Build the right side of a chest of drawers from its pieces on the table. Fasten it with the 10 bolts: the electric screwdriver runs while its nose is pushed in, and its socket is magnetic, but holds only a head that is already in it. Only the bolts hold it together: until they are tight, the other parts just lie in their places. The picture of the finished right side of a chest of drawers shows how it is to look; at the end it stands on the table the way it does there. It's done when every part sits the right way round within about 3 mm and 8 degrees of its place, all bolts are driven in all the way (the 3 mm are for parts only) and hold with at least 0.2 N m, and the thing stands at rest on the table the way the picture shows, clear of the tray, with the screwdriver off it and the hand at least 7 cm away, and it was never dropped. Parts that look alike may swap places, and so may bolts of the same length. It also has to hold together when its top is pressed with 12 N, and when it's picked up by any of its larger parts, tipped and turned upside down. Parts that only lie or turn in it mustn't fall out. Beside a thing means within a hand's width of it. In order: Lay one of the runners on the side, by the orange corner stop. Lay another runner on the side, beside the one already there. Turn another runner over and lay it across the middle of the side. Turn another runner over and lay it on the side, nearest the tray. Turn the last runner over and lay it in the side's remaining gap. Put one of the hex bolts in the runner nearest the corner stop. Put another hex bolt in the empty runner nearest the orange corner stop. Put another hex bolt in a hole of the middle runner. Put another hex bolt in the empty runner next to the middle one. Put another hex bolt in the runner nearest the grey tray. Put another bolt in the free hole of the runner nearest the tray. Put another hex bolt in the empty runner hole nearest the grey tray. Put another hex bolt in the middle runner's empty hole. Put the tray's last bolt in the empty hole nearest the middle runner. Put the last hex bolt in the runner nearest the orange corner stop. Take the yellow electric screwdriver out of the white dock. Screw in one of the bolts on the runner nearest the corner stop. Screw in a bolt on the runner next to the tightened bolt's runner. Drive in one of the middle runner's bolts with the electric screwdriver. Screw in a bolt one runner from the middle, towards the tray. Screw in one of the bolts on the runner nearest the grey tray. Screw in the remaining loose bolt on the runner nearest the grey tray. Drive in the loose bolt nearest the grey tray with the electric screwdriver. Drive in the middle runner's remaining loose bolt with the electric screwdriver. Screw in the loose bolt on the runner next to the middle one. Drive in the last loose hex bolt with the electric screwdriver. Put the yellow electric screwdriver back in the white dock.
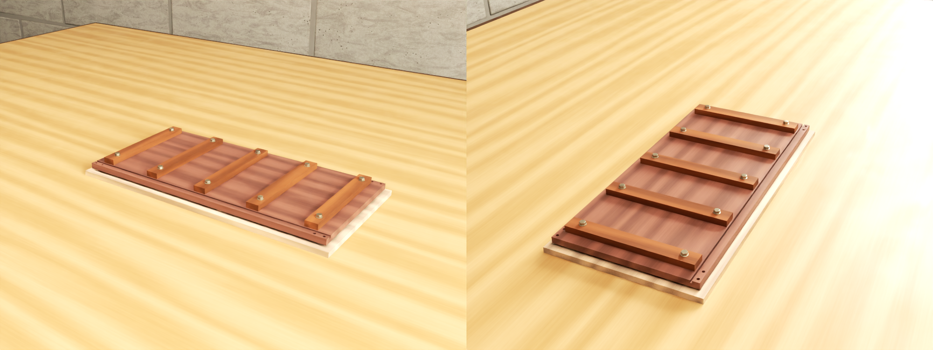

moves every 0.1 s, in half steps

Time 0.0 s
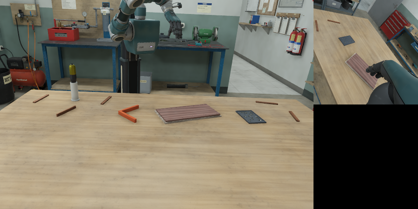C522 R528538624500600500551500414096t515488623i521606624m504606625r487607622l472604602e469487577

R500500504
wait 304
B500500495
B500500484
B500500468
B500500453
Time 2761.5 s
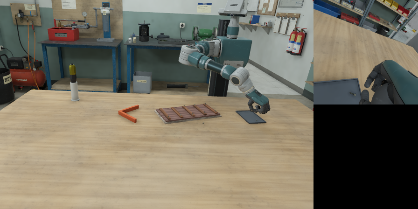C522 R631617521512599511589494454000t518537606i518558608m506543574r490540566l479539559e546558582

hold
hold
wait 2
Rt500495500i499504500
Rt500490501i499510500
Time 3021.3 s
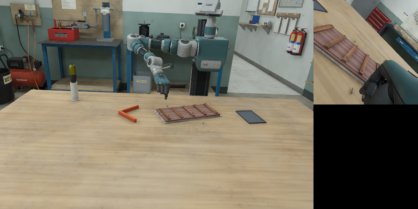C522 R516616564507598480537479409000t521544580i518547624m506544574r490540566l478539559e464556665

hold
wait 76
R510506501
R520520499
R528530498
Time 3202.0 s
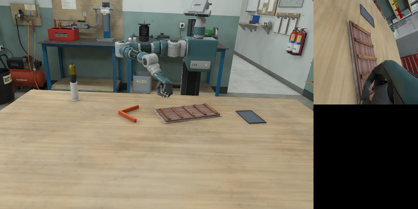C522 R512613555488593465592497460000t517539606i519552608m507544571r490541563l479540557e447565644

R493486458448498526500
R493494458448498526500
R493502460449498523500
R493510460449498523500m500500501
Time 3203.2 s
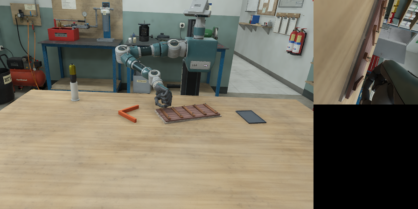C522 R509619536468545417593500464000t517539606i519552608m507544572r490541564l479540558e448573642

hold
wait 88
R504500502
R504504504
R506506504
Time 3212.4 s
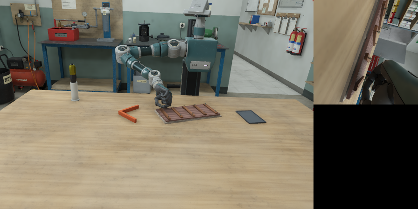C522 R509620537468545417593500464000t517539606i519552608m507544572r490541564l479540558e448573642

R506506506
R504506504
R502506506
hold
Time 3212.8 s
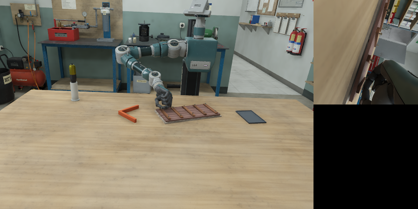C522 R509622537468545417593500464000t517539606i519552608m507544572r490541564l479540558e448573642

hold
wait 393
R502496502
hold
R502500502
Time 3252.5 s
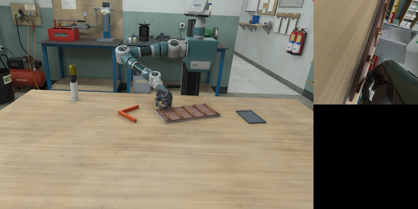C522 R509621537468545417593500464000t517539606i519552608m507544572r490541564l479540558e448573642

R502504502
hold
hold
hold
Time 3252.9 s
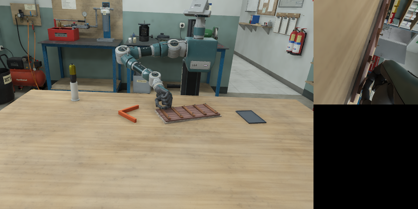C522 R509622537468545417593500464000t517540606i519552608m507544572r490541564l479540558e448574642

hold
hold
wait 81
R502496502
hold
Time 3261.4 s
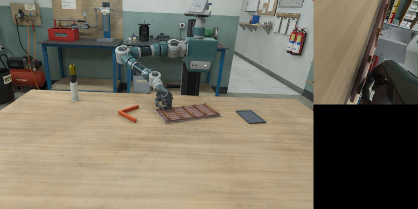C522 R510622537468545417593500464000t518540606i519552608m507544572r490541564l479540558e448574642

R502496500
R500498498
hold
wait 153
R502500502
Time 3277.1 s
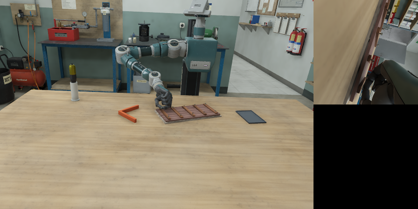C522 R509622537468545417593500464000t518540606i519552608m507544572r490541564l479540558e448574642

hold
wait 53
R502496502
R502498502
R502500502
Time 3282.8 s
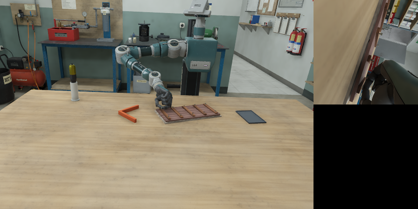C522 R509622537468545417593500464000t518540606i519552608m507544572r490541564l479540558e448574642

R502502502
hold
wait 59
R502496502
hold
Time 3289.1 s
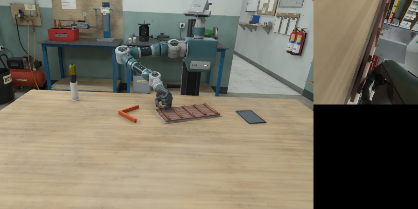C522 R509622537468545417593500464000t518540606i519552608m507544572r490541564l479540558e448574642

R500498502
R500502502
hold
hold
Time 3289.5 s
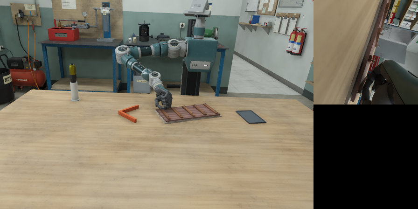C522 R509622537468545417593500464000t518540606i519552608m507544572r490541564l479540558e448574642

hold
hold
hold
hold
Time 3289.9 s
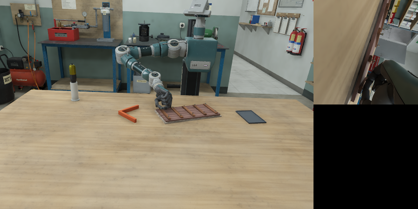C522 R509622537468545417593500464000t518540606i519552608m507544572r490541564l479540558e448574642

hold
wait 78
R502496500
R502494500
hold
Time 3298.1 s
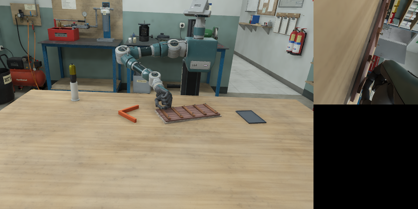C522 R509622537468545417593500464000t518540606i519552608m507544572r490541564l479540558e448574642

R500498502
hold
hold
R502498500
hold
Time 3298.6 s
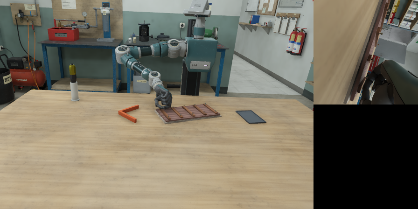C522 R509622537468545417593500464000t518540606i519552608m507544572r490541564l479540558e448573642

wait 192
R502500502
hold
R502502502
hold
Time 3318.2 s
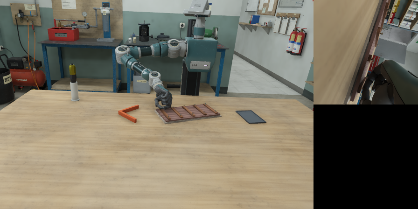C522 R509622537468545417593500464000t518540606i519552608m507544572r490541564l479540558e448574642

hold
hold
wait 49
R502496502
hold
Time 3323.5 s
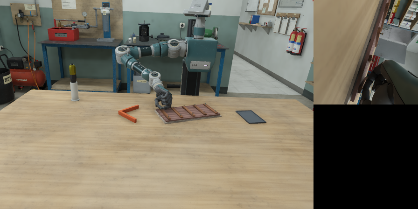C522 R509622537468545417593500464000t518540606i519552608m507544572r490541564l479540558e448574642

R502498500
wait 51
R502498502
hold
hold
hold
R500500502
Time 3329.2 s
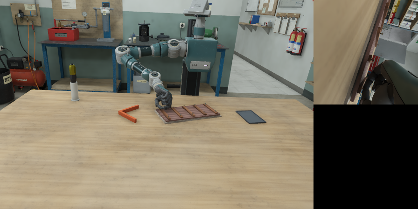C522 R509622537468545417593500464000t518540606i519552608m507544572r490541564l479540558e448574642

hold
hold
R502498502
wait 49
R502496502
hold
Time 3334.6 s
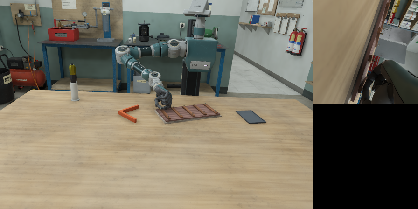C522 R509622537468545417593500464000t518540606i519552608m507544572r490541564l479540558e448574642

R502498502
R502502500
hold
hold
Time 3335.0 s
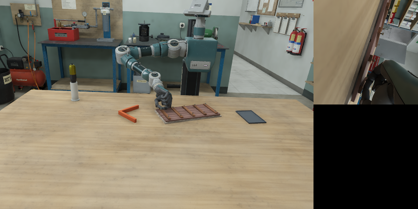C522 R509622537468545417593500464000t518540606i519552608m507544572r490541564l479540558e448574642

hold
hold
hold
hold
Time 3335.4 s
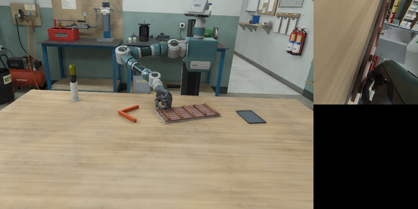C522 R509622537468545417593500464000t517539606i519552608m507544572r490541564l479540558e448574642

hold
hold
hold
hold
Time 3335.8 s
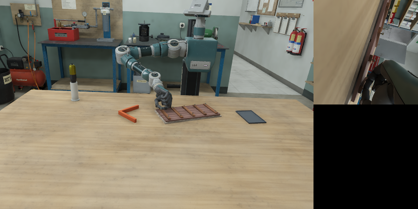C522 R509622537468545417593500464000t517539606i519552608m507544572r490541564l478540558e448574642

hold
hold
hold
hold
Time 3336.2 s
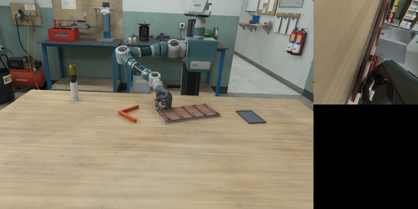C522 R509622537468545417593500464000t517539606i519552608m507544572r490541564l478540558e448574642

hold
hold
hold
hold
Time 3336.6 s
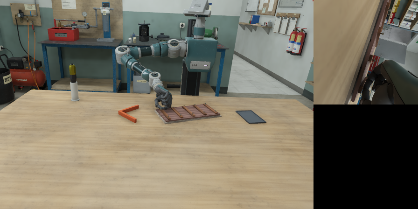C522 R509622537468545417593500464000t517539606i519552608m507544572r490541564l479540558e448574642

hold
hold
hold
hold
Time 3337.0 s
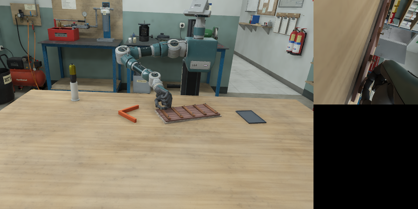C522 R509622537468545417593500464000t517539606i519552608m507544572r490541564l479540558e448574642

hold
hold
hold
hold
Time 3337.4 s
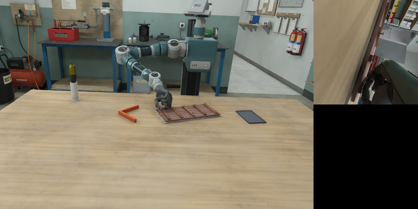C522 R509622537468545417593500464000t517539606i519552608m507544572r490541564l478540558e448574642

hold
hold
hold
hold
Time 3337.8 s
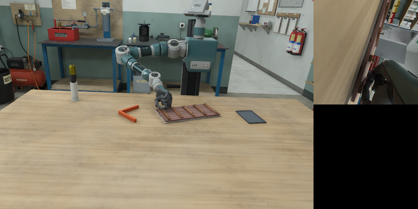C522 R509622537468545417593500464000t517539606i519552608m507544572r490541564l479540558e448574642

hold
hold
hold
hold
